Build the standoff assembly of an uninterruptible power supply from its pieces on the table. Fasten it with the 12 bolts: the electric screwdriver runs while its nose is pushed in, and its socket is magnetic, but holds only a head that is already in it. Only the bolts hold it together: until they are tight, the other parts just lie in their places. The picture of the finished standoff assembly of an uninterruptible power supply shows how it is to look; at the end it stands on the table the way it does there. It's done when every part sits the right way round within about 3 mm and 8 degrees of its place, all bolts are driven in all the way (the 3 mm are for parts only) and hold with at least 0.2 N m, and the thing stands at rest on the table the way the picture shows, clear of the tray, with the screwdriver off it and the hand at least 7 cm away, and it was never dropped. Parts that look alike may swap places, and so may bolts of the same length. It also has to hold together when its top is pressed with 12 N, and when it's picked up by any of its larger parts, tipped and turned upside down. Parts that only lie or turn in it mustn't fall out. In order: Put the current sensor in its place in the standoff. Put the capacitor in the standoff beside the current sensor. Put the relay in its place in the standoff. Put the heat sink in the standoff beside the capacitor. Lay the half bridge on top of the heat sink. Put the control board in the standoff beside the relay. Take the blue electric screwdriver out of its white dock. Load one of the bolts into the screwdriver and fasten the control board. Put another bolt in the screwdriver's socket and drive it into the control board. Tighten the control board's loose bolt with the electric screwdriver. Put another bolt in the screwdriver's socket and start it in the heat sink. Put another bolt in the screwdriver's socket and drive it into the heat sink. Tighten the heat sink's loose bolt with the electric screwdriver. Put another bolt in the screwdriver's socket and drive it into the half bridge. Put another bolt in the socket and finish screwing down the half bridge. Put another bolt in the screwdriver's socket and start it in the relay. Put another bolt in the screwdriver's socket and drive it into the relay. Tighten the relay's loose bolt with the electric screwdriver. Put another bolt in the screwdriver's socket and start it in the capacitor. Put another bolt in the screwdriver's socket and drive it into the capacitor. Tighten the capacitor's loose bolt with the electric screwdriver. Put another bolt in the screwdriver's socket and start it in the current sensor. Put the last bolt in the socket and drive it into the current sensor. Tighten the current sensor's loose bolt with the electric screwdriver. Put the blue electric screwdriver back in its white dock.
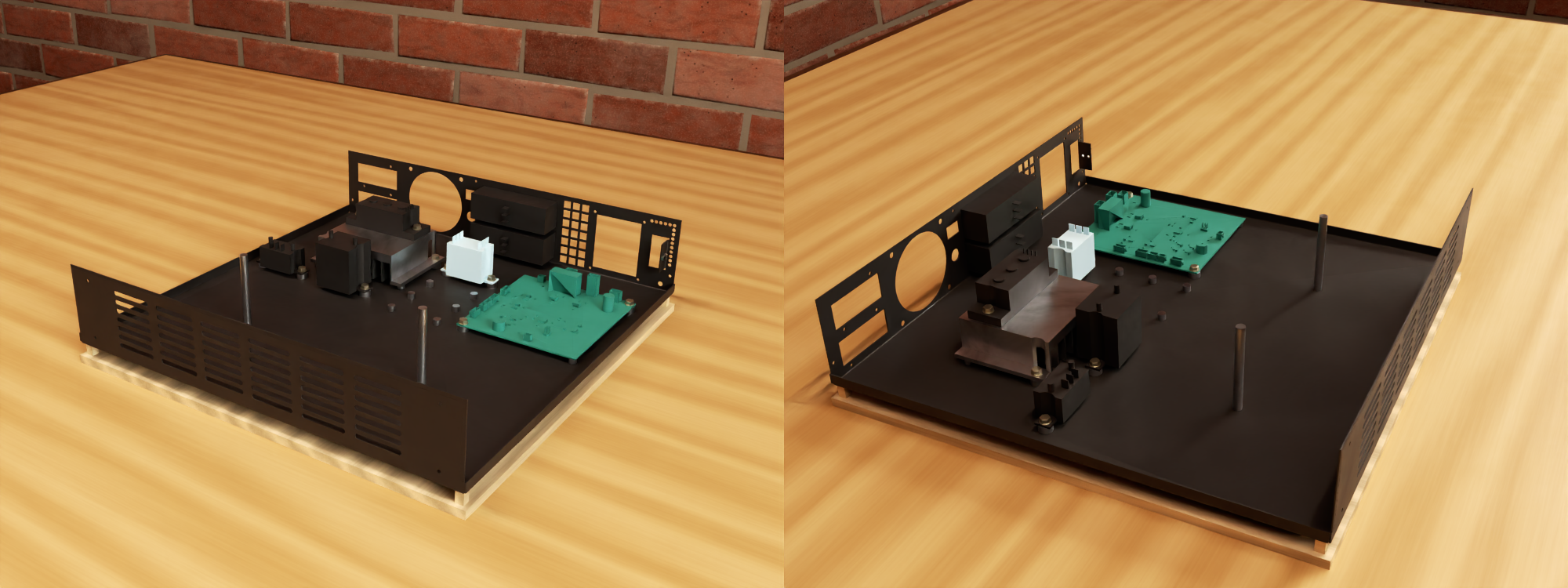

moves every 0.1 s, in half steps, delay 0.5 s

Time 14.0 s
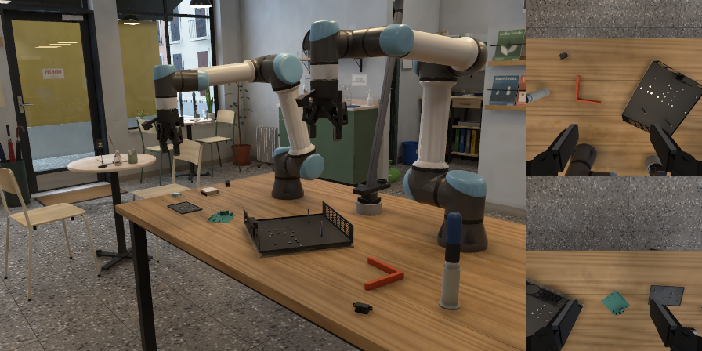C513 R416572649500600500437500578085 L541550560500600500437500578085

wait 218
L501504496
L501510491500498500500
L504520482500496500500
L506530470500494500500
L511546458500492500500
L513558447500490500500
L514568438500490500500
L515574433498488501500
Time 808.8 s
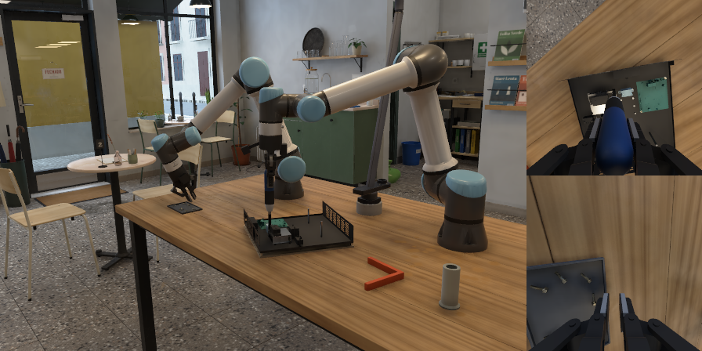C513 R417636731535591523576458550013 L503593615496600500497500600032

hold
hold
hold
hold
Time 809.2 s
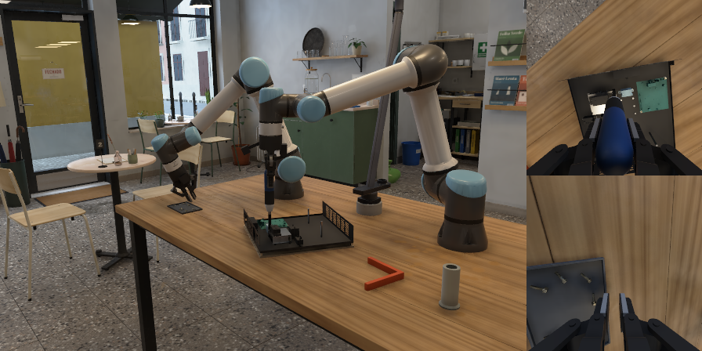C513 R417636731536591523576458550013 L503593615496600500497500600032

hold
hold
hold
hold
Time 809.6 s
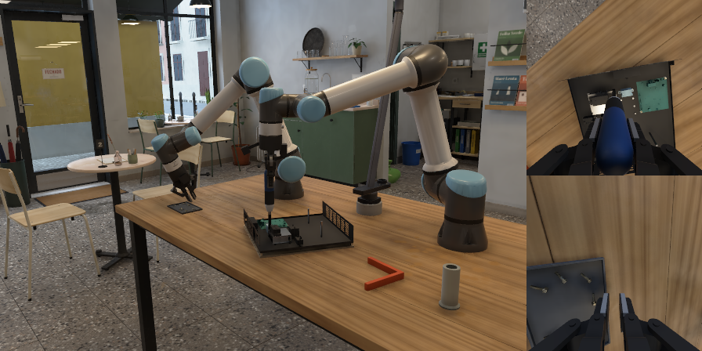C513 R417636731536591523576458550013 L503593615496600500497500600032

hold
hold
hold
hold
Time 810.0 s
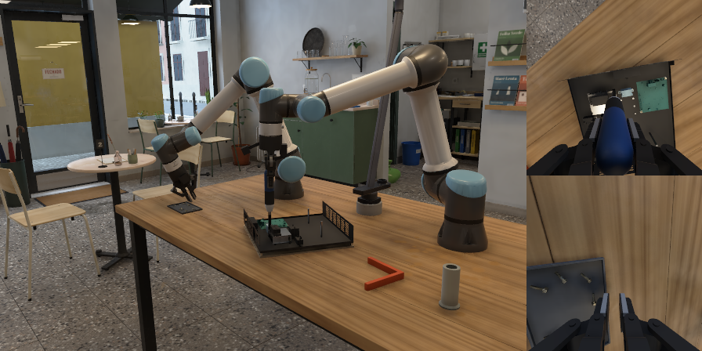C513 R417636731536591523576458550013 L503593615496600500497500600032

hold
hold
hold
hold
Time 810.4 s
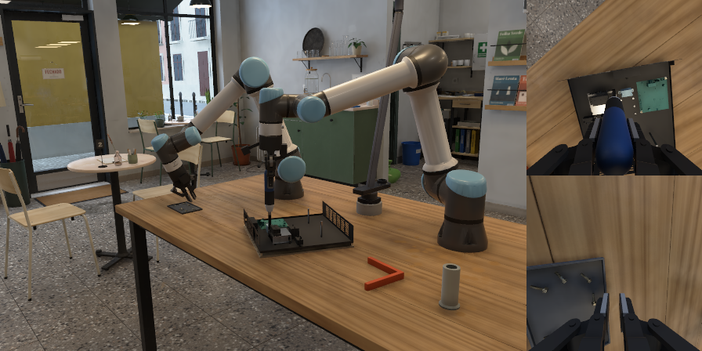C513 R417636731536591523576458550013 L503593615496600500497500600032

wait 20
L500506500
hold
L500508500
hold
hold
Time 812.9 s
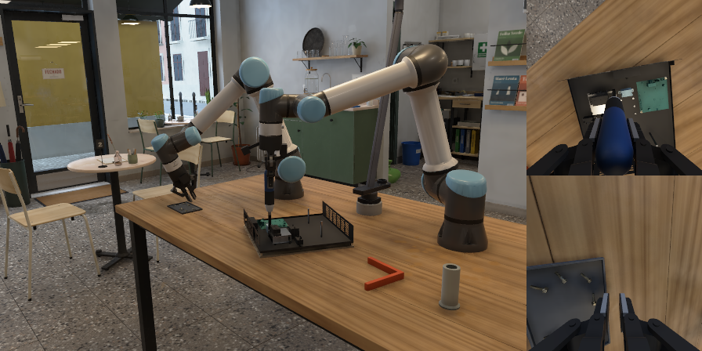C513 R417636731536591523576458550013 L503593615496600500497500600032

hold
hold
hold
L500508500
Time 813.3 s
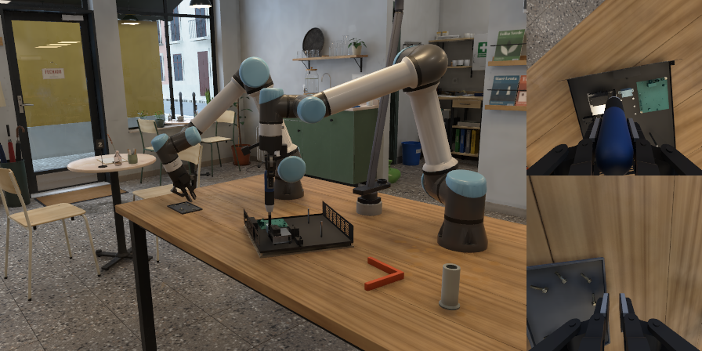C513 R417636731536591523576458550013 L503594615496600500497500600032

hold
hold
hold
hold
